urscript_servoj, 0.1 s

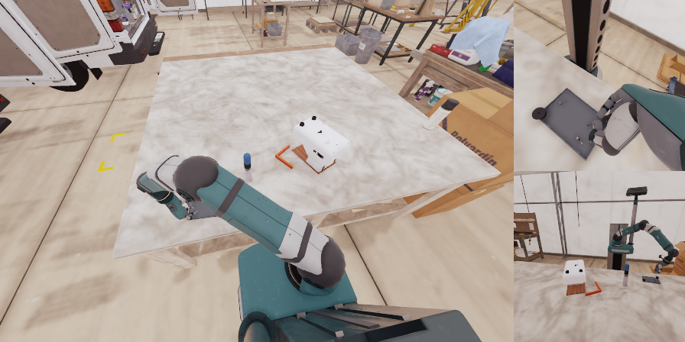R joints -55 57 75 68 -122, 391 402 64, 43 -27 -86, -90 -10 -42, 0, tips 17 36 106, 18 58 108, 6 43 74. Torso joints 617. Base. Camera 12 161 800, 59 -10 -80, -17 -99 0
servoj([-0.9520, 0.9904, 1.3097, 1.1870, -2.1370])
rq_move(255)
set_thumb([0.017, 0.036, 0.106])
set_index([0.018, 0.058, 0.108])
set_middle([0.006, 0.043, 0.074])
set_torso([0.617])
set_base([0.000, 0.000, 0.0000])

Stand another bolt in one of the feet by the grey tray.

servoj([-0.9501, 1.0522, 1.2091, 1.3414, -2.4009])
rq_move(252)
set_thumb([0.018, 0.036, 0.106])
set_index([0.018, 0.059, 0.108])
set_base([0.000, 0.000, -0.0001])
